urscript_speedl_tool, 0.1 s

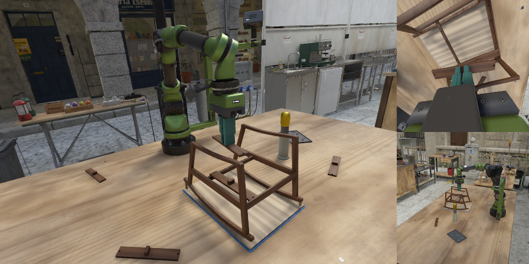R 59 210 496, 0 100 -2, 37 -2 -93, 7. Camera 416, -3 35 94, 100 9 0

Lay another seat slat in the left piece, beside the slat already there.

speedl(in_tool([0.008, 0.110, 0.152, 0.05, 0.01, -0.61]), a=5)
rq_move(255)
